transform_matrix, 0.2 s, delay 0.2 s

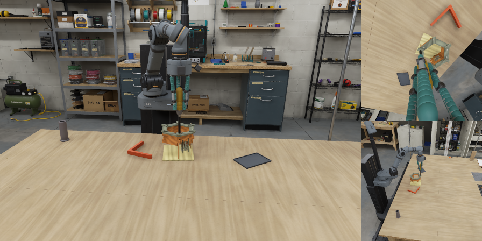R 548 199 263, 3 1 -100, -30 -95 -2, 30. Base. Camera 1675 315 595, -94 -9 -33, -10 100 0
matrix: 0.954 -0.300 0.028 0.548 -0.300 -0.954 0.008 0.199 0.024 -0.016 -1.000 0.263; gripper: 0.030
base: 0.000 0.000 0.000

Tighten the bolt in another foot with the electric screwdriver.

matrix: 0.953 -0.301 0.020 0.549 -0.301 -0.954 0.004 0.198 0.018 -0.010 -1.000 0.260; gripper: 0.020
